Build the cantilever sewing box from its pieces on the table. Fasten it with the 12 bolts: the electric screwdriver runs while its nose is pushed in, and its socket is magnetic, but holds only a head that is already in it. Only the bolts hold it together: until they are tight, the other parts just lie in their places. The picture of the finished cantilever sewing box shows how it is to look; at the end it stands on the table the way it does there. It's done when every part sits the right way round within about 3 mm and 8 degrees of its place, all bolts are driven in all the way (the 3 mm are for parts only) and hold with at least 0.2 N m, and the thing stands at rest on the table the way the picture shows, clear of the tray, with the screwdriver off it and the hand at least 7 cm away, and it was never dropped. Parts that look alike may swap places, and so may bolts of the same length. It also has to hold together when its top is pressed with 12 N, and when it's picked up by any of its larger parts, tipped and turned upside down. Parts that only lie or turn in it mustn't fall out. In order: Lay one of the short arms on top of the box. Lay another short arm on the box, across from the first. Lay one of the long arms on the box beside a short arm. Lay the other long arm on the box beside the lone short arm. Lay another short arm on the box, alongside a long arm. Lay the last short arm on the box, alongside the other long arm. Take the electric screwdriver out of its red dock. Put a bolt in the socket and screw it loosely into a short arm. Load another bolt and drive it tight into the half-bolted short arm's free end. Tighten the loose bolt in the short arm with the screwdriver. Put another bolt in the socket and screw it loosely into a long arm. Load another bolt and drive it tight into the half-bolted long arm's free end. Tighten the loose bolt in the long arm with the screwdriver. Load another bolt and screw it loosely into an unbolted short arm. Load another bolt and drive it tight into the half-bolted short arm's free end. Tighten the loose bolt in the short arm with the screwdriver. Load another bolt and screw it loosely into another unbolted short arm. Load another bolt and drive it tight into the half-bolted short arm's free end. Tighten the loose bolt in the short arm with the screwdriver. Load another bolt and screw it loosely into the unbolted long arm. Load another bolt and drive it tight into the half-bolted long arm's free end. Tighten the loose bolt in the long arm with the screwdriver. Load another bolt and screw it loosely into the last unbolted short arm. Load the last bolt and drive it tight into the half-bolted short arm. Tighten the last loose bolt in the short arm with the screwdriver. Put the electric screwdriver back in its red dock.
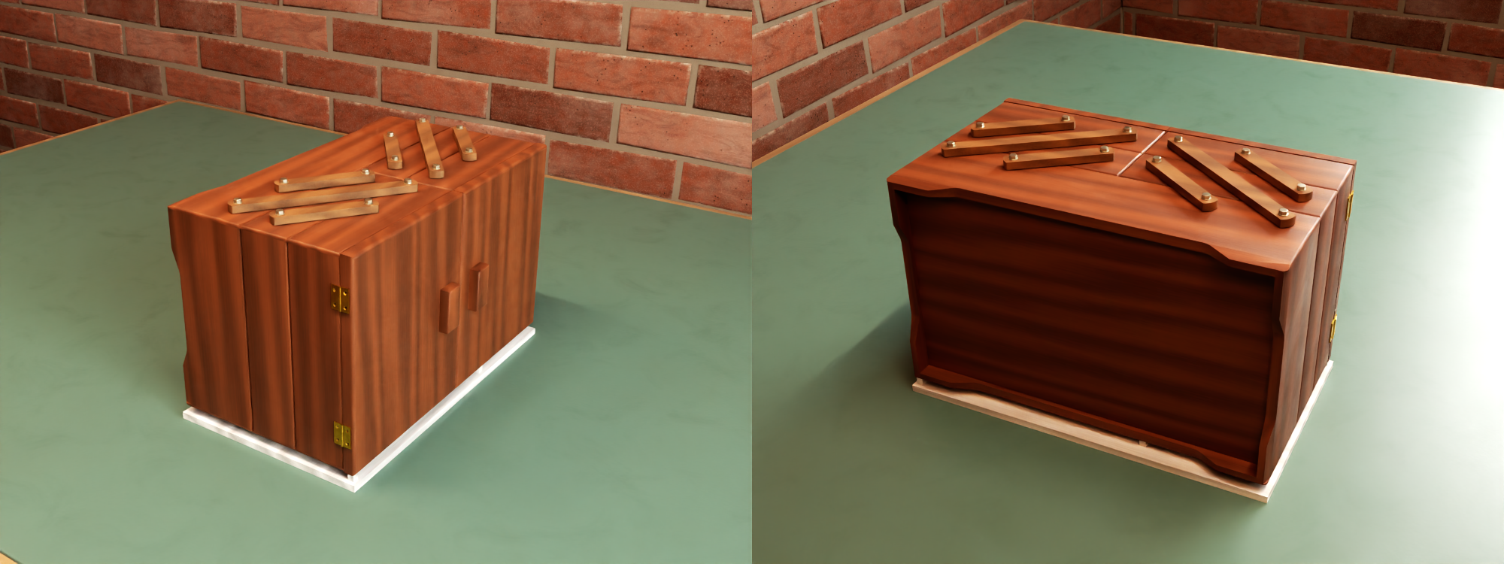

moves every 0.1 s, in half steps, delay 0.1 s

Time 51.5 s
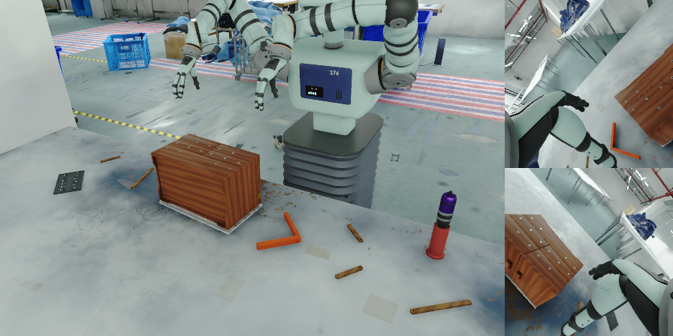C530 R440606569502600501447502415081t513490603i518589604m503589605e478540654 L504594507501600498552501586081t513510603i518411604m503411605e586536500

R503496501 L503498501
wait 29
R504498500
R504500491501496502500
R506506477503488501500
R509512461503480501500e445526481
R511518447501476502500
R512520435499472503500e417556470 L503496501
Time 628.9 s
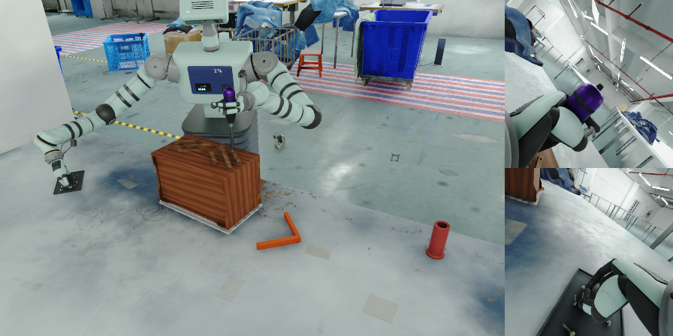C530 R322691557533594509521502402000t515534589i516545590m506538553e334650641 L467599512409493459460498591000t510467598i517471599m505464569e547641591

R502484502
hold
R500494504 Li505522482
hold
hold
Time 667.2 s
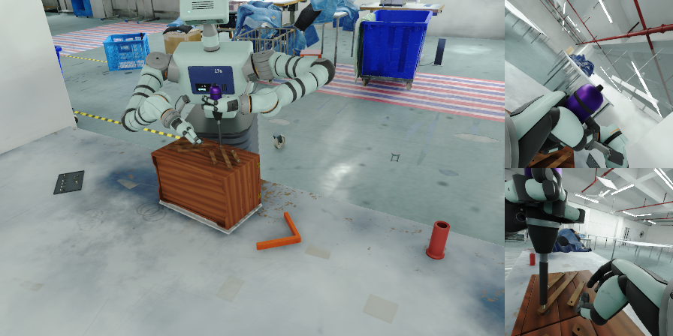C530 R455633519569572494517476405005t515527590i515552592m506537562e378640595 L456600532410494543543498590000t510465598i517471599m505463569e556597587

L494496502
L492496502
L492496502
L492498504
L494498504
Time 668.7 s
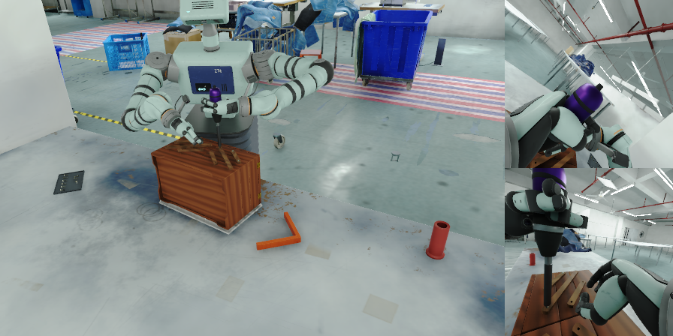C530 R455633519569572494517476405005t515527590i515552592m506537562e378640595 L455601530410495543543498590000t510465598i517471599m505463569e555598586

L494500506
L488500509
L490500509
hold
hold
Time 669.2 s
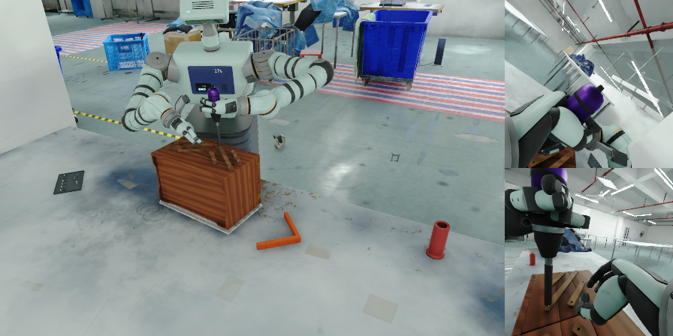C530 R455633519569572494517476405005t515527590i515552592m506537562e378640595 L454601531410496543543498590000t510466598i517471599m505463569e555598586

hold
L498500502
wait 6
Li505521482
hold
Li504519484
hold
hold
Lt515482493
hold
hold
hold
Li504519485
hold
hold
hold
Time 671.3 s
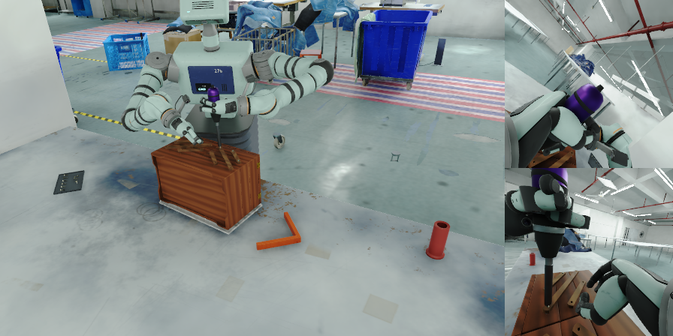C530 R455633519569572494517476405005t515527590i515552592m506537562e378640595 L454601531410496543543498590000t510465597i517472598m505463569e555597586

hold
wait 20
L498500504
L496500508
L495500512
L495500512
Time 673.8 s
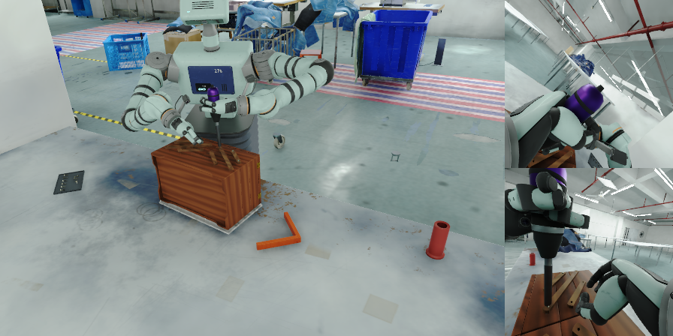C530 R455633519569572494517476405005t515527590i515552592m506537562e378640595 L454601532410496543543499590000t510465597i517473598m505463569e555597586

L495500510
hold
L500500502
L504500496
L504500494
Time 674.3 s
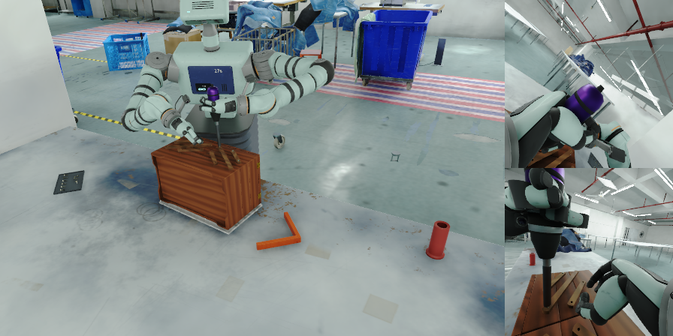C530 R455633519569572494517476405005t515527590i515552592m506537562e378640595 L454601532410496543543499590000t510465597i517473598m505463569e555597586

L502500498
hold
hold
hold
hold
hold
Li504519485
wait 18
L498498504
L498492504
L496490502
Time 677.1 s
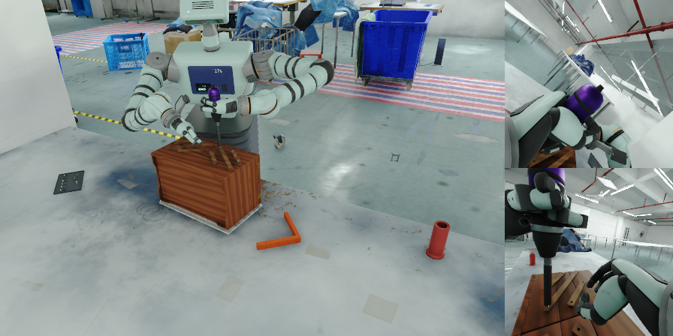C530 R455633519569572494517476405005t515527590i515552592m506537562e378640595 L455601532410496543543499590000t510465597i517472598m505463569e555597586

L496492504
L496494506
L496494504
L496496502
L496500502
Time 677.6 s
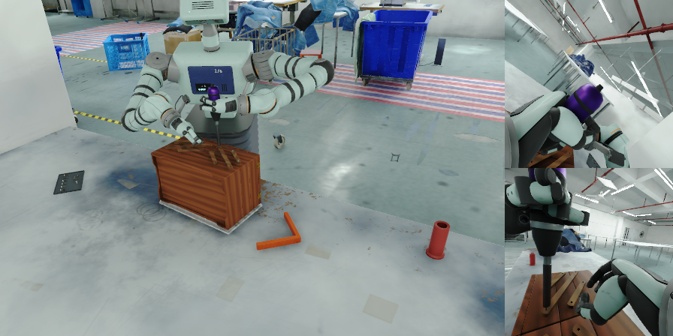C530 R455633519569572494517476405005t515527590i515552592m506537562e378640595 L454600532410495543543498590000t510465597i517473598m505463569e555597586

L498502502
L498502504
L500502502
L504502498
L506502496
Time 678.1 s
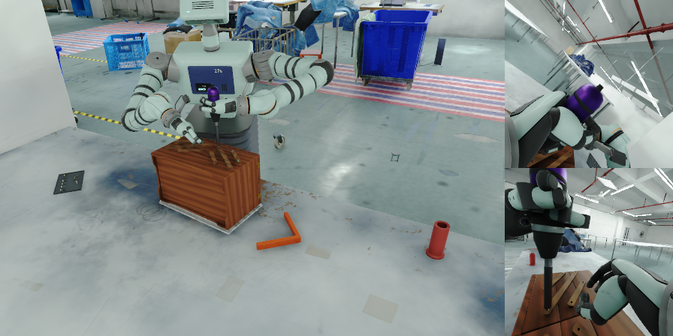C530 R455633519569572494517476405005t515527590i515552592m506537562e378640595 L454601532410495543543498590000t510465597i517473598m505463569e555598586

L508502496i504519485
L506500496
hold
L498500504
L492500508
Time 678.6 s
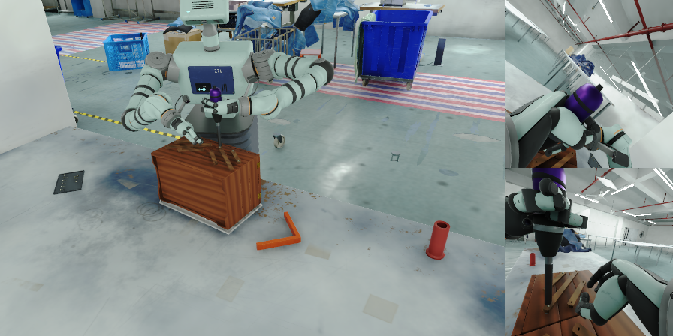C530 R455633519569572494517476405005t515527590i515552592m506537562e378640595 L455601530410495543543498590000t510465597i517472598m505463569e555597586

L488500509
L492500506
hold
hold
hold
